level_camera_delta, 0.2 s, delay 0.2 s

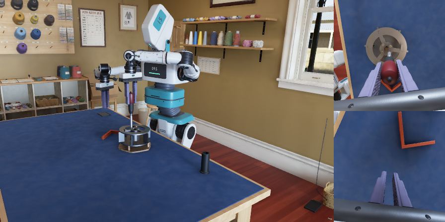R -409 454 1792, 1 100 0, -49 0 -87, 17. L -196 349 1499, 1 100 0, -73 1 -68, 37. Base. Camera 622, 1 26 97, 100 -3 0

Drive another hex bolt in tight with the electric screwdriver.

R500500501500500500500 L519481509500500500463 B500500500
